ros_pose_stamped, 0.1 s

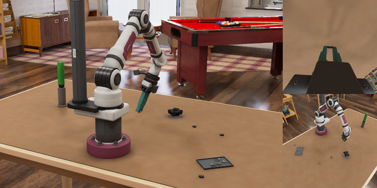R 361 56 53, -24 27 -93, -97 0 25, 16. Camera -1351 -843 701, 85 44 -28, 46 -89 1
pose: {position: {x: 0.3608, y: 0.0561, z: 0.0529}, orientation: {x: -0.681, y: 0.709, z: 0.184, w: 0.008}}
gripper: {position: 0.0163}

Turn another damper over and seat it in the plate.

pose: {position: {x: 0.3680, y: 0.0479, z: 0.0532}, orientation: {x: -0.666, y: 0.733, z: 0.130, w: -0.048}}
gripper: {position: 0.0000}
